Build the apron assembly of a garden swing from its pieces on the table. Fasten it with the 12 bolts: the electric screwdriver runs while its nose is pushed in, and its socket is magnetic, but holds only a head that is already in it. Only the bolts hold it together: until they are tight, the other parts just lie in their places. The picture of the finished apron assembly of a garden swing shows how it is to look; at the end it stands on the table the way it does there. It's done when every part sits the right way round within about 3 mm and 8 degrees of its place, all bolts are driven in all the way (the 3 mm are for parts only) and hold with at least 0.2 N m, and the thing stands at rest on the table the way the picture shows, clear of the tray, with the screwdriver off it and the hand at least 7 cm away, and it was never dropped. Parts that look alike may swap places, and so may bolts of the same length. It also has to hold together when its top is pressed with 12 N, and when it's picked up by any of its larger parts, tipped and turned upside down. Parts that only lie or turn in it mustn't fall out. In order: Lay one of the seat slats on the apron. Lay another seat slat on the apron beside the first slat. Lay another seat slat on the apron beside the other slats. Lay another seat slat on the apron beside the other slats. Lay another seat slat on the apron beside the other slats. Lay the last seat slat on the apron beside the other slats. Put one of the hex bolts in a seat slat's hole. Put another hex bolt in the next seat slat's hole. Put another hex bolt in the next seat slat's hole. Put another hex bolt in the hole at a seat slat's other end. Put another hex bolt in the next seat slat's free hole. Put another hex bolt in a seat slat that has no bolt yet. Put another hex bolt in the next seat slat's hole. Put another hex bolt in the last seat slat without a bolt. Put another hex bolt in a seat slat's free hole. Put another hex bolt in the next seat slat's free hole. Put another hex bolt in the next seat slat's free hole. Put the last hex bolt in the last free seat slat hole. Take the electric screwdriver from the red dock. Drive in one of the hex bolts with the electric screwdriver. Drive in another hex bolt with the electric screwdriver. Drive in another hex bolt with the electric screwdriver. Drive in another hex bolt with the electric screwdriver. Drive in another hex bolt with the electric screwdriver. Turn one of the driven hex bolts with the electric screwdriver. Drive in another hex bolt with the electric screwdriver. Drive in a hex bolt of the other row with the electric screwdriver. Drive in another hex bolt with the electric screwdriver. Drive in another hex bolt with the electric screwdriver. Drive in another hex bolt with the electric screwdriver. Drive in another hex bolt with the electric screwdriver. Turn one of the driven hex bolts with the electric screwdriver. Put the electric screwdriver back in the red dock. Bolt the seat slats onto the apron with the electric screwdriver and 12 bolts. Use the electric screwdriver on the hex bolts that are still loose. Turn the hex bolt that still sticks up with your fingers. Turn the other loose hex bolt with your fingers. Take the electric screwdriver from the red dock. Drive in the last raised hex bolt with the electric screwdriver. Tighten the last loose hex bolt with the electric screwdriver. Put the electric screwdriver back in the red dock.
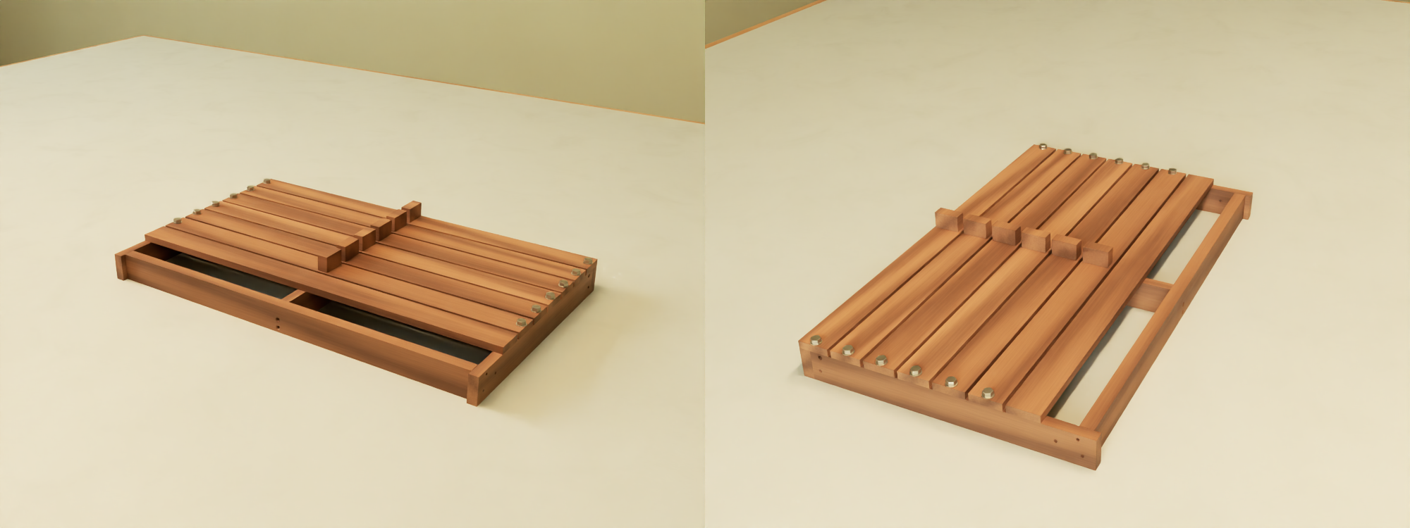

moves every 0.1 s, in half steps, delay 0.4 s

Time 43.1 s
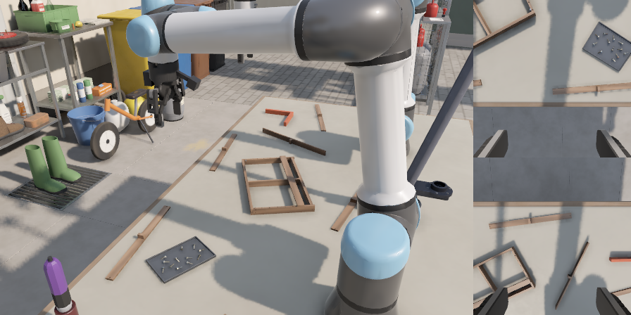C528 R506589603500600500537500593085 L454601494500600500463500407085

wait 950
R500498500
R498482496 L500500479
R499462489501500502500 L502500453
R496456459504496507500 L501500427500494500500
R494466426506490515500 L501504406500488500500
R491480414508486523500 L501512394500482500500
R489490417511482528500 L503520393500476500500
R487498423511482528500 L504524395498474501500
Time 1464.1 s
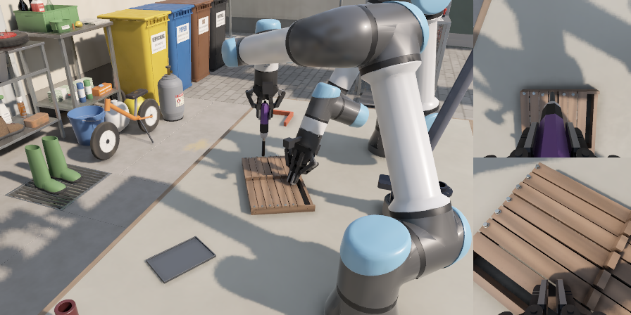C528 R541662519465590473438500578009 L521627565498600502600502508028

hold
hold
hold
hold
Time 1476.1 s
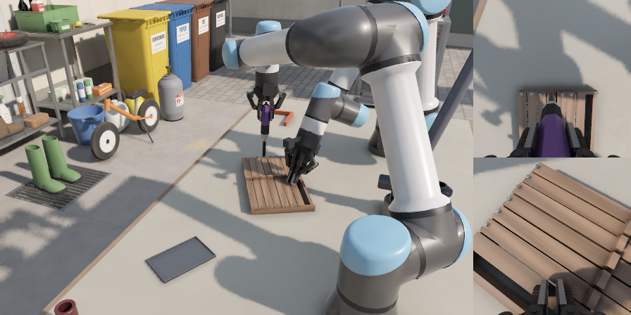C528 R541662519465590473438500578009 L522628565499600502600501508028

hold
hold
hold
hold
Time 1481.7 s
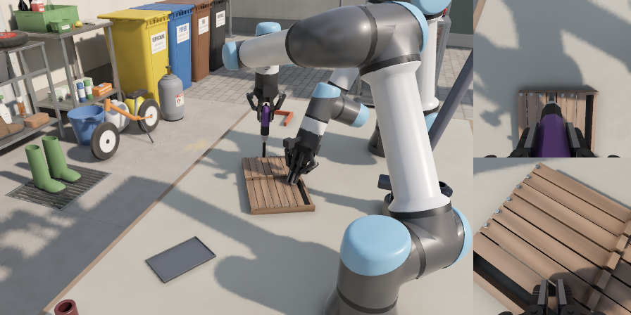C528 R541662519465590473438500578009 L522629565499600502600501508028

L499482498
L500478500
L501478502
L505488502
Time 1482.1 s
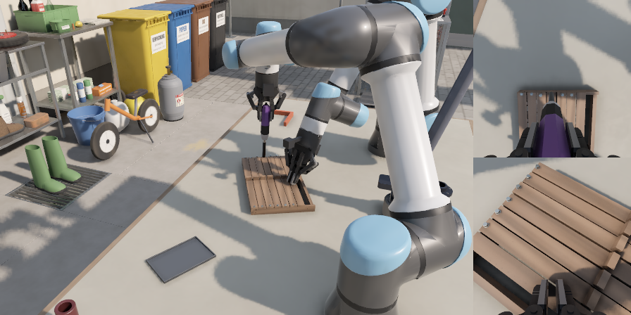C528 R541662519465590473438500578009 L522628565499600502600501508028

L514494501
L519498501
L522500502
L519500501
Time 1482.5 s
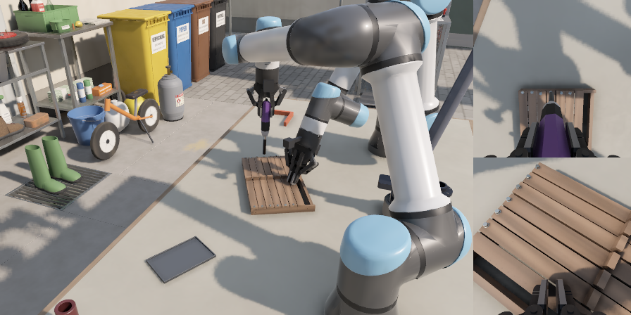C528 R541662519465590473438500578009 L523625565499600502600501508028

L512500500
L504502500
hold
hold
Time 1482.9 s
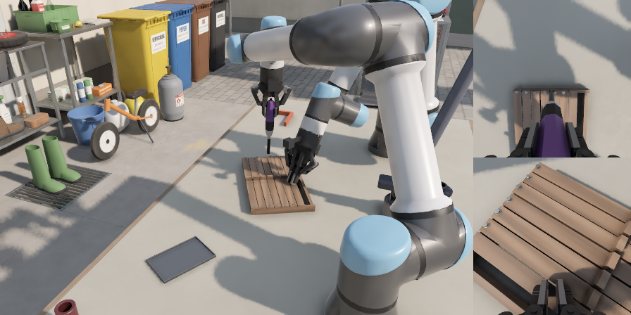C528 R541662519465590473438500578009 L527625565499600502600501508028

hold
hold
hold
hold
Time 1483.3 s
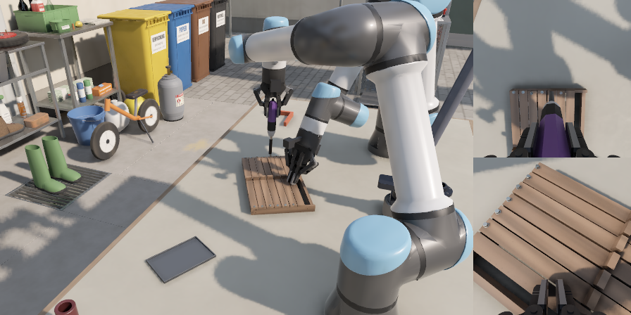C528 R541662519465590473438500578009 L528625565499600502600501508028

hold
hold
hold
hold
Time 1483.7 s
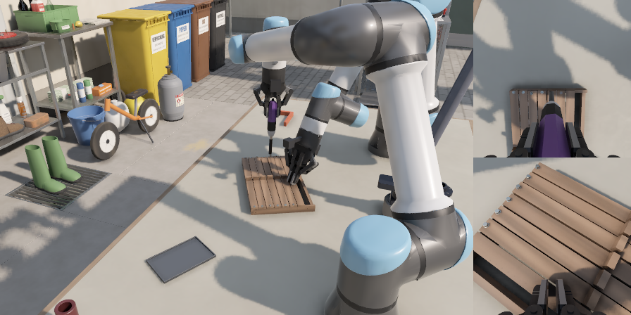C528 R541662519465590473438500578009 L528625565499600502600501508028

hold
hold
hold
hold
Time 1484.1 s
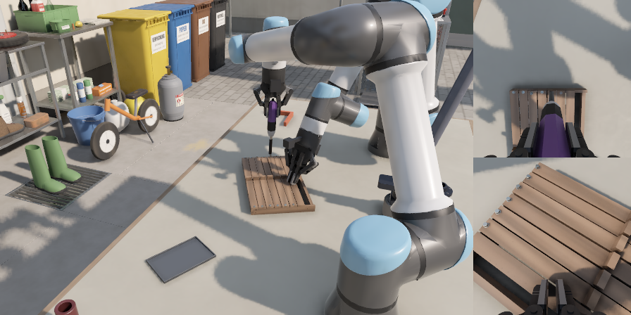C528 R541662519465590473438500578009 L528625565499600502600501508028

hold
hold
hold
hold
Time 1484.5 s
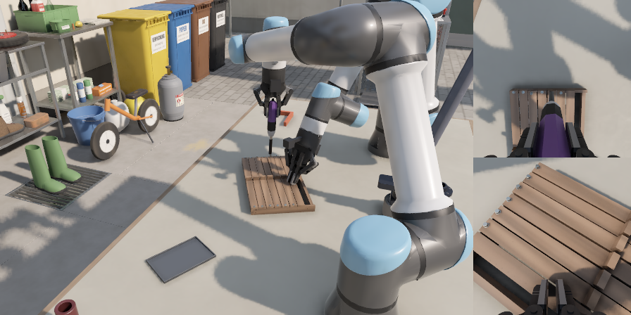C528 R541662519465590473438500578009 L528625565499600502600501508028

hold
hold
hold
hold
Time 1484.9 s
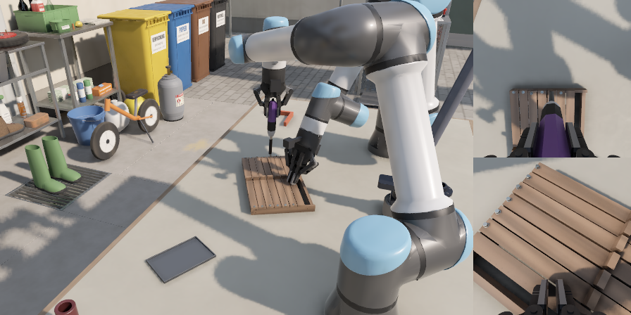C528 R541662519465590473438500578009 L528625565499600502600501508028

hold
hold
hold
hold
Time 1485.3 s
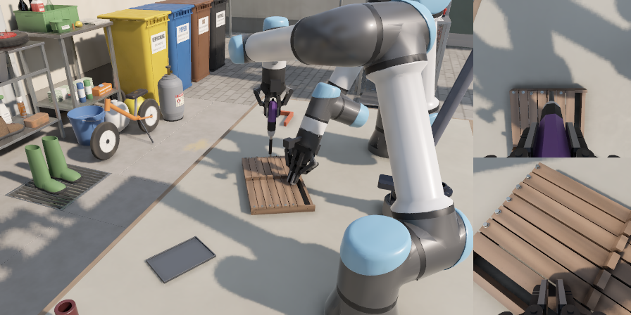C528 R541662519465590473438500578009 L528625565499600502600501508028

hold
hold
hold
hold
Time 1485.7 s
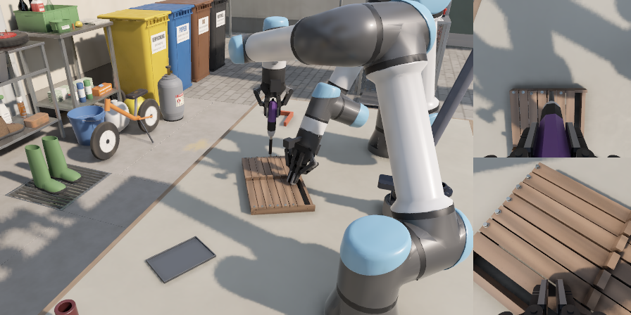C528 R541662519465590473438500578009 L528625565499600502600501508028

L503500501
L504504500
L502508499
L500510500
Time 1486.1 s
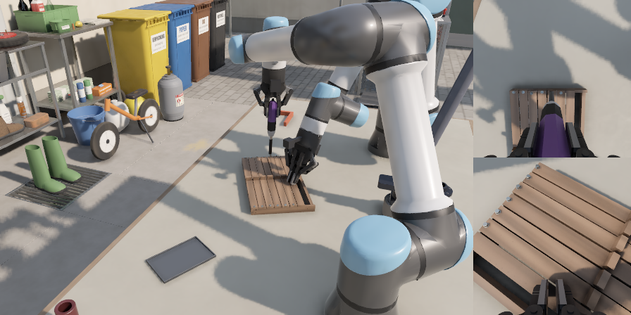C528 R541662519465590473438500578009 L528625565499600502600501508028

L500512500
L500510500
hold
R502518499
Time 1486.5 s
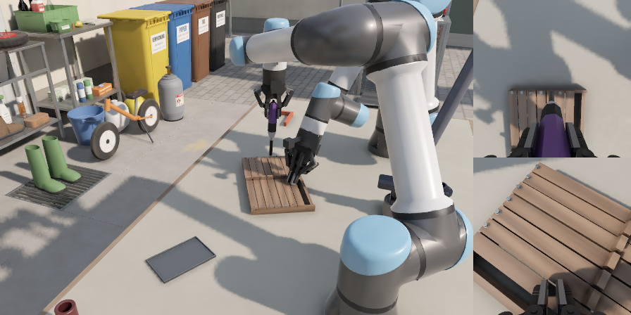C528 R541662519465590473438500578009 L528627565499600502600501508028

L500504500
L498502501
hold
L498504501
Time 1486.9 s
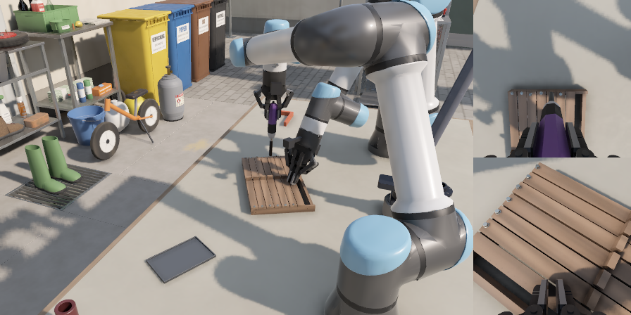C528 R541662519465590473438500578009 L528627565498600502600501508028

hold
hold
hold
hold
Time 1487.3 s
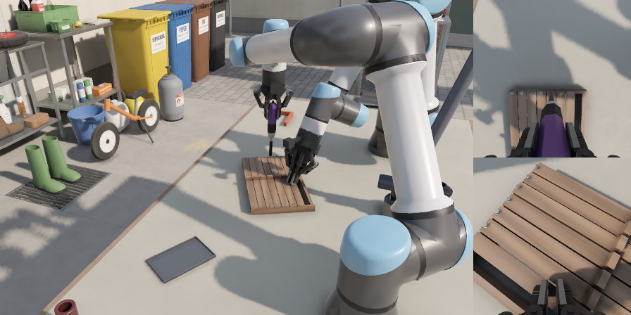C528 R541662519465590473438500578009 L528627565499600502600501508028

hold
hold
hold
hold
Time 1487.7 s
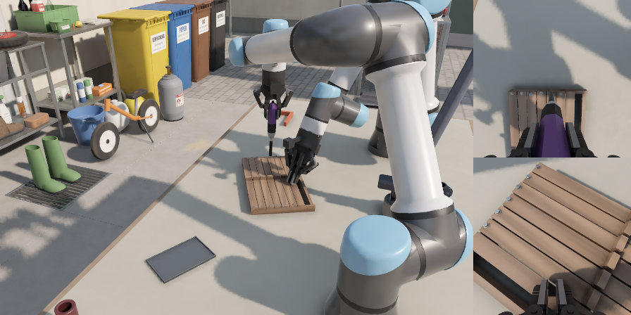C528 R541662519465590473438500578009 L528627565499600502600501508028

hold
hold
hold
hold
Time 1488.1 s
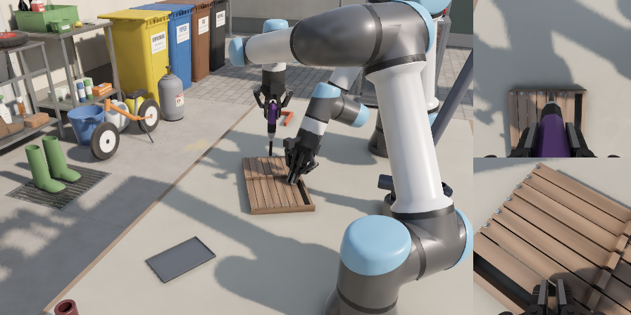C528 R541662519465590473438500578009 L528627565499600502600501508028

hold
hold
hold
hold
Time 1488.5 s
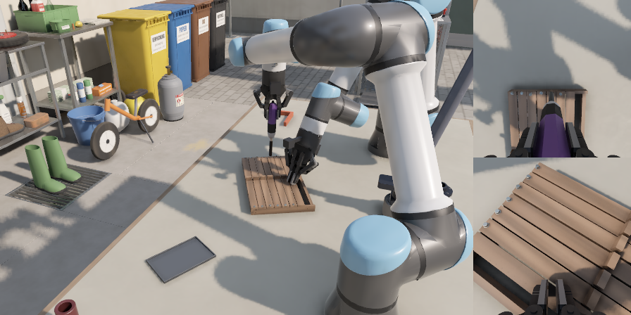C528 R541662519465590473438500578009 L528627565499600502600501508028

hold
hold
hold
hold
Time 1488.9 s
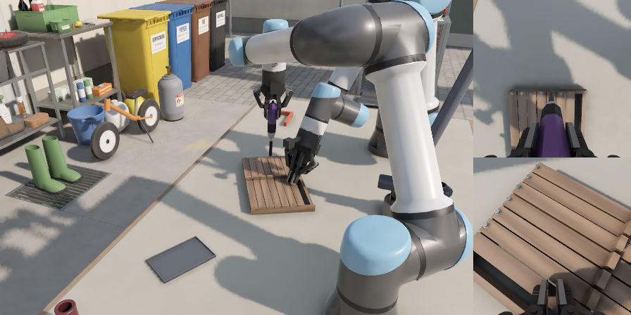C528 R541662519465590473438500578009 L528627565499600502600501508028

hold
hold
hold
hold
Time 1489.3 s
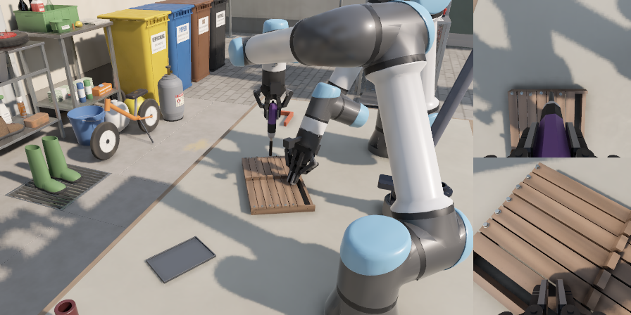C528 R541662519465590473438500578009 L528627565499600502600501508028

hold
hold
hold
hold
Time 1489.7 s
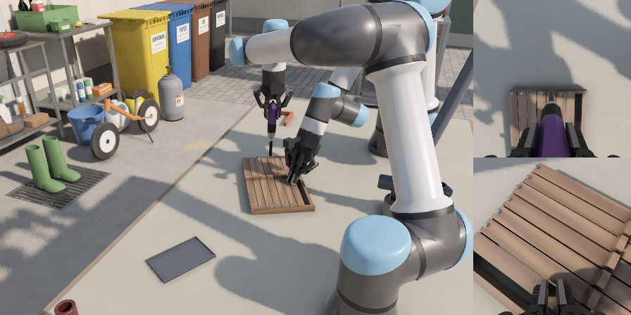C528 R541662519465590473438500578009 L528627565499600502600501508028

hold
hold
hold
hold
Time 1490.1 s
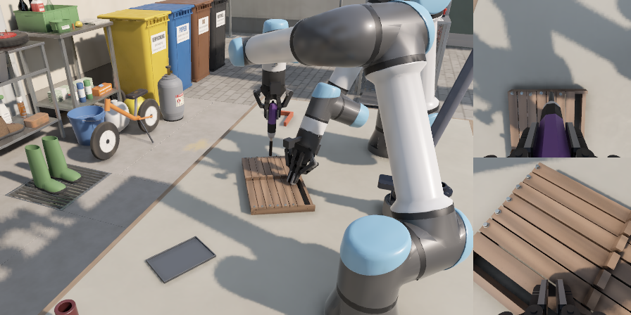C528 R541662519465590473438500578009 L528627565499600502600501508028

hold
hold
hold
hold
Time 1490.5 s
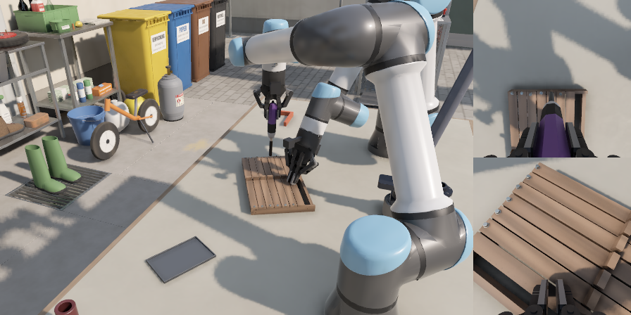C528 R541662519465590473438500578009 L528627565499600502600501508028

hold
hold
hold
hold
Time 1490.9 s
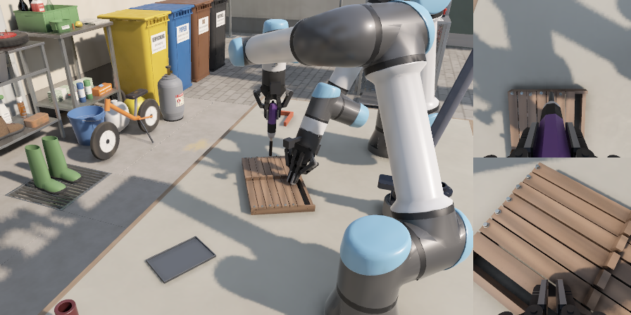C528 R541662519465590473438500578009 L528627565499600502600501508028

hold
hold
hold
hold
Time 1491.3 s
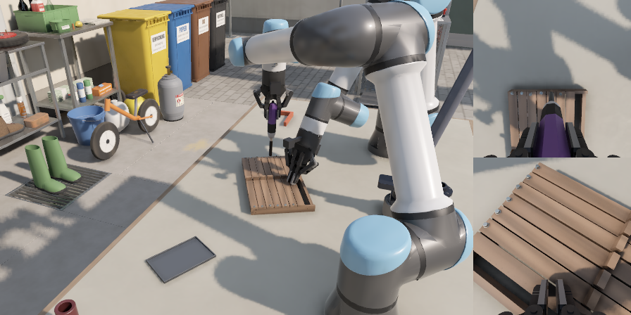C528 R541662519465590473438500578009 L528627565499600502600501508028

hold
hold
hold
hold
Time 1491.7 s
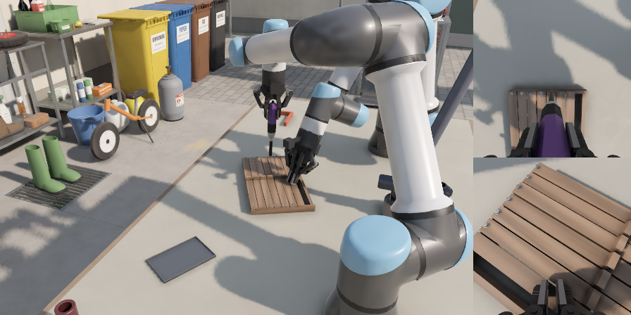C528 R541662519465590473438500578009 L528627565499600502600501508028

hold
hold
hold
hold
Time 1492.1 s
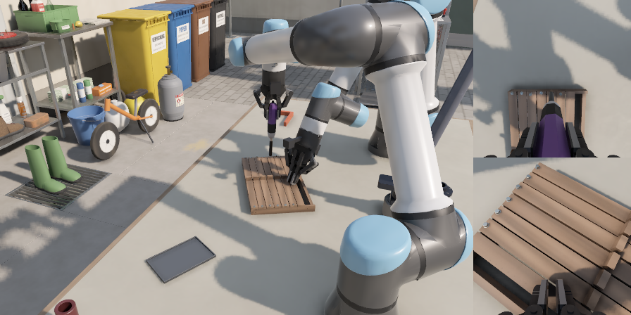C528 R541662519465590473438500578009 L528627565499600502600501508028

hold
hold
hold
hold
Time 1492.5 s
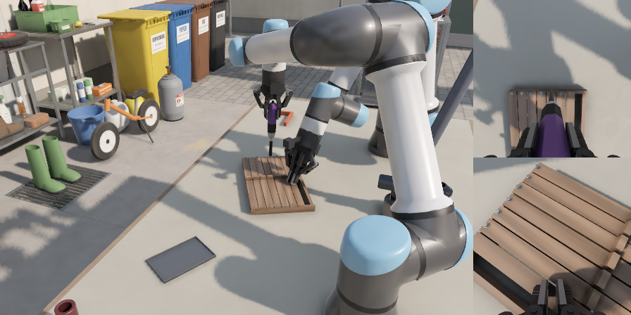C528 R541662519465590473438500578009 L528627565499600502600501508028

hold
hold
hold
hold
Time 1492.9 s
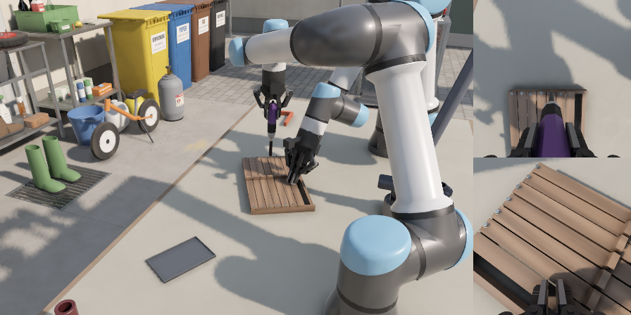C528 R541662519465590473438500578009 L528627565499600502600501508028

hold
hold
hold
hold
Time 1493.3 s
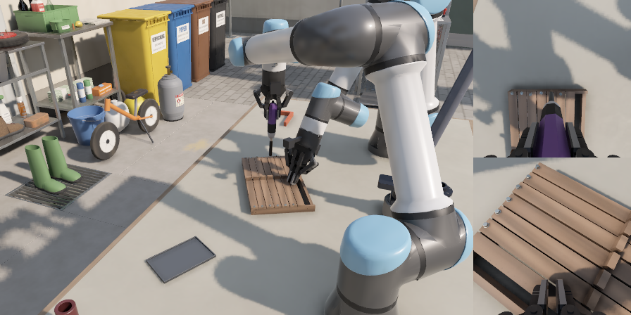C528 R541662519465590473438500578009 L528627565499600502600501508028

hold
L498502501
L496502500
L496504500
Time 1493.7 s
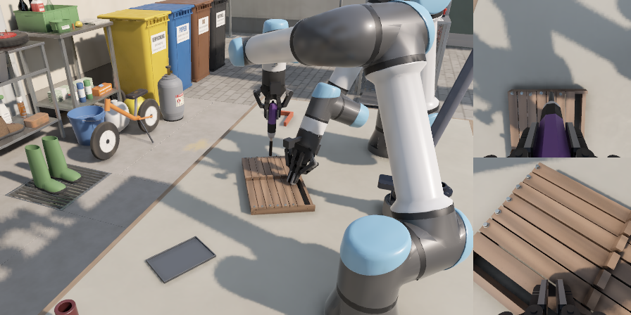C528 R541662519465590473438500578009 L528627565499600502600501508028

hold
hold
hold
hold
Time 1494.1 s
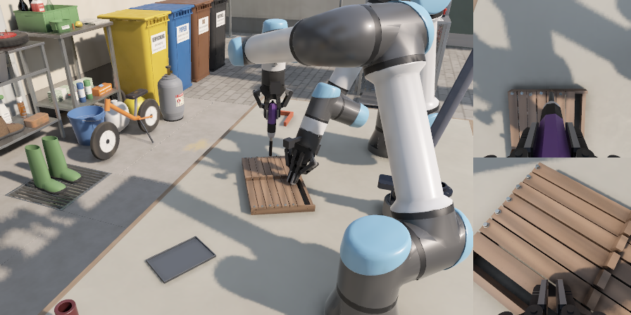C528 R541662519465590473438500578009 L528627565500600501600500508028

hold
hold
hold
hold
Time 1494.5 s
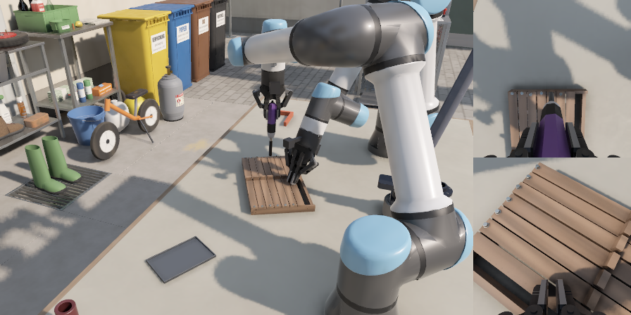C528 R541662519465590473438500578009 L528627565500600501600500508028

hold
hold
hold
hold
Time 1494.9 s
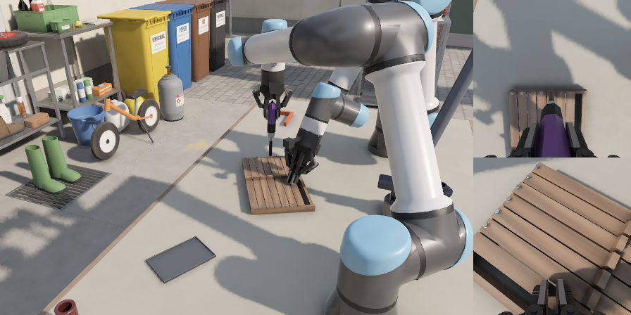C528 R541662519465590473438500578009 L528627565500600501600500508028

hold
hold
hold
hold
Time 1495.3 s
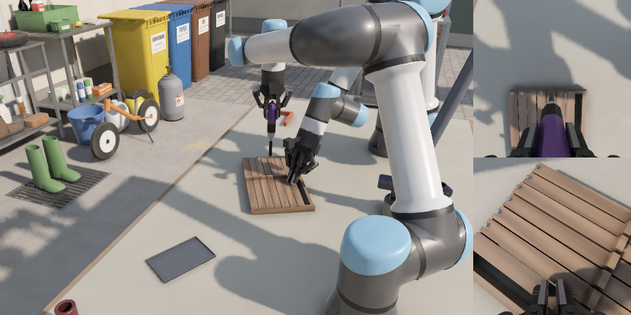C528 R541662519465590473438500578009 L528627565500600501600500508028

hold
hold
hold
hold
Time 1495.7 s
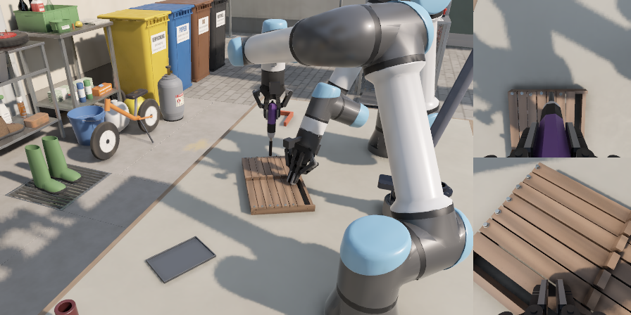C528 R541662519465590473438500578009 L528627565500600501600500508028

hold
hold
hold
hold
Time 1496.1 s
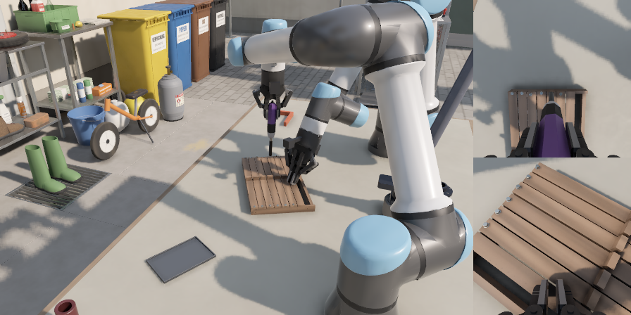C528 R541662519465590473438500578009 L528627565500600501600500508028

hold
hold
hold
hold
